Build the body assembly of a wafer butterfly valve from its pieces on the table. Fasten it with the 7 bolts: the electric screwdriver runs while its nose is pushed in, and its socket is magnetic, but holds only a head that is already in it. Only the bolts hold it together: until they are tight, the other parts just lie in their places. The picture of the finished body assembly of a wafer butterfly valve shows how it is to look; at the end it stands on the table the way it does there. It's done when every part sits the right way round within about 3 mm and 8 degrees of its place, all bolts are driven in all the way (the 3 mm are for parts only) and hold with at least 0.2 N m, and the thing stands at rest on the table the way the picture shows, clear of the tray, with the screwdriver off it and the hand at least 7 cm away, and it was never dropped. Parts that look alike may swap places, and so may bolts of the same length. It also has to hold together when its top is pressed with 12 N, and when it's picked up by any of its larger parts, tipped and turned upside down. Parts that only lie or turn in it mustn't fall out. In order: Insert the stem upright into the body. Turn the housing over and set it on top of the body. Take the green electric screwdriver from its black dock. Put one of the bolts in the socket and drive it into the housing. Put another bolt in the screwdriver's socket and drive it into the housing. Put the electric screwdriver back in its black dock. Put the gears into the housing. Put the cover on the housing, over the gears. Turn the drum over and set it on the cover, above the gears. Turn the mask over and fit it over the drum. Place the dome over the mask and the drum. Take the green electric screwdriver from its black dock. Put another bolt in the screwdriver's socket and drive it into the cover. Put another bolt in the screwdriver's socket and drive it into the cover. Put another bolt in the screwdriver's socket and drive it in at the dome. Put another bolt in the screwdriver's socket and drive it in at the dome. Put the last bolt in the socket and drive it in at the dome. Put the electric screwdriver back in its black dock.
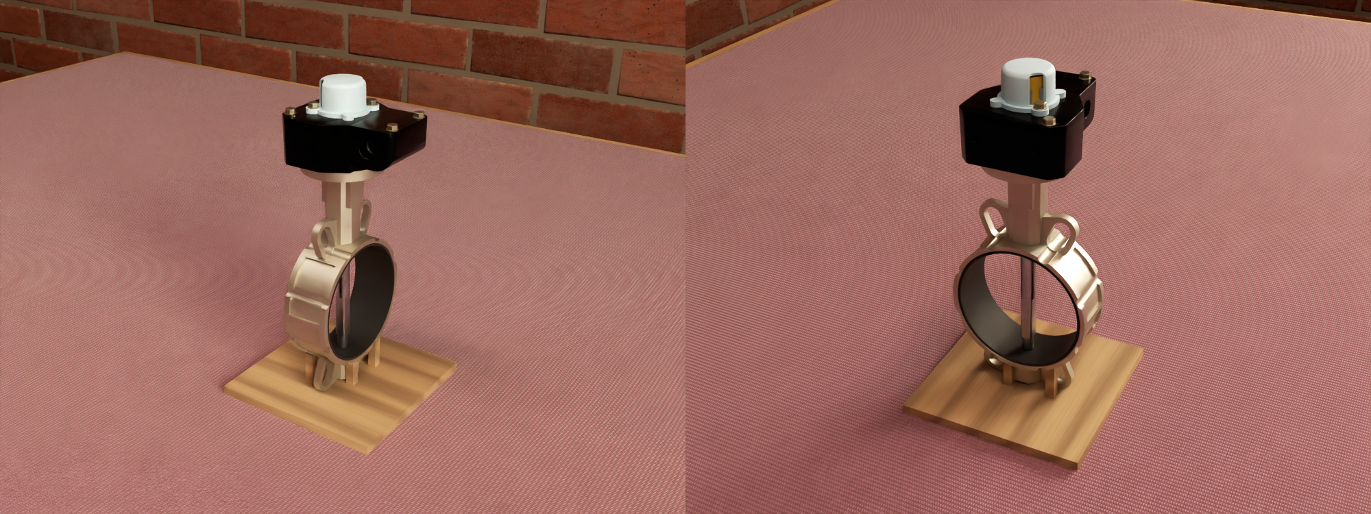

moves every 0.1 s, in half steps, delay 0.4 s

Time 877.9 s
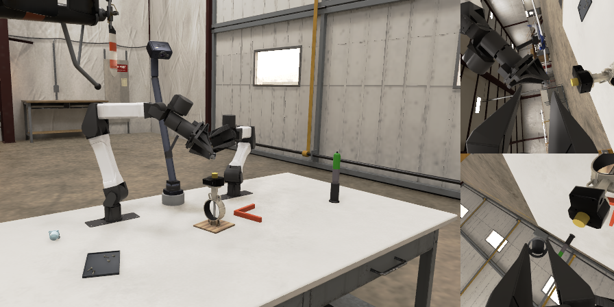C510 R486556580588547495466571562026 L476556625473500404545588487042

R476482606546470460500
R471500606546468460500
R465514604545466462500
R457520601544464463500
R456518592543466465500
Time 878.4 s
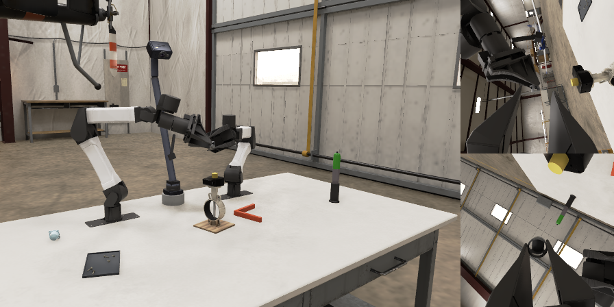C510 R483549596596525514473563572026 L476556625473500404545588487042

R458510584539468467500
R467498568531472471500
R475488552524478476500
R485482536
R490478523
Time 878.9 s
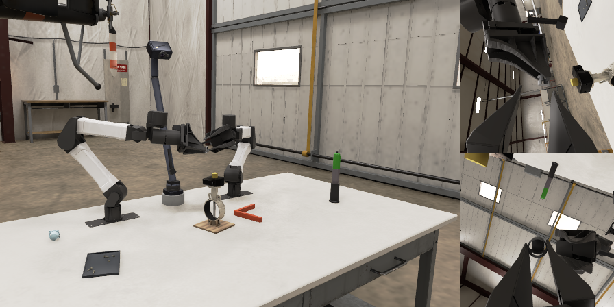C510 R476558612594506533468551580026 L476556625473500404545588487042

R492482517
hold
hold
hold
hold
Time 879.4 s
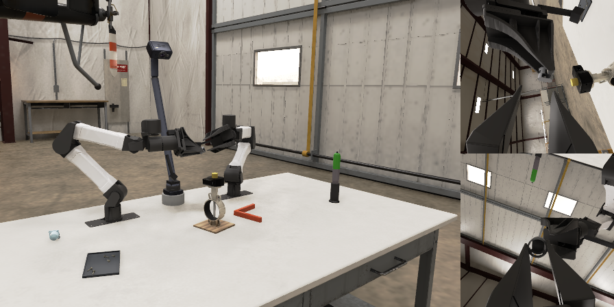C510 R473558618591494542466545582026 L476557625473500404545588487042

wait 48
L501502493498500499500
L497492490500502500500
L495486481503502500500
L490486467508504499500
L489482456511504499500
L488476453510504497500
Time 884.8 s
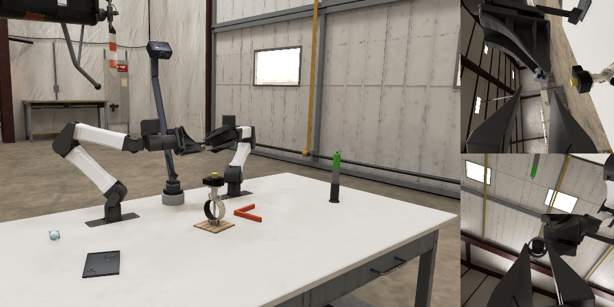C510 R473557619591492542466545582026 L476557625473500404545588487042

L488480460508504499500
L489484471
L491488483
L495482491
hold
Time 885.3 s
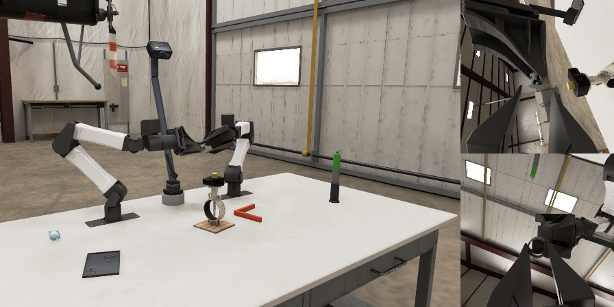C510 R473557619590492542466545582026 L476558620472507404547588493042

hold
hold
hold
hold
hold
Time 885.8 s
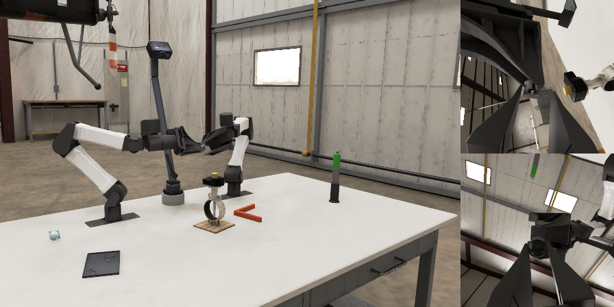C510 R473557619590492542466545582026 L474559616472512405548588497042

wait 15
L500472500
L502466501493500502500
hold
L501466498
L500470500493500502500
hold
hold
